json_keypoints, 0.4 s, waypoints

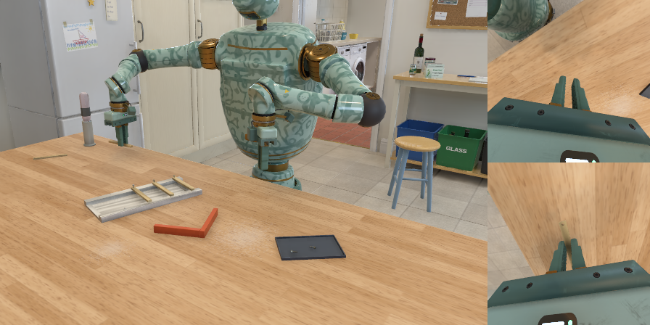R 459 -369 827, 0 0 -100, 100 6 0, 11. L 426 231 862, 0 0 -100, 64 77 0, 13. Base. Camera 1411 881 1286, -76 -56 -33, -59 81 1
{"right": {"points": [459.3, -368.6, 946.9, 443.9, -369.6, 826.9, 474.7, -367.8, 826.9]}, "left": {"points": [426.1, 230.3, 982.3, 436.6, 243.4, 862.3, 415.3, 218.0, 862.3]}, "base": [0.0, 0.0, 0.000]}

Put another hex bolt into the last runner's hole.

{"right": {"points": [459.5, -368.1, 946.8, 449.7, -368.9, 826.8, 469.7, -367.8, 826.9]}, "left": {"points": [426.6, 230.9, 982.0, 436.9, 243.8, 862.0, 415.7, 218.5, 862.0]}, "base": [43.1, 23.3, 0.002]}
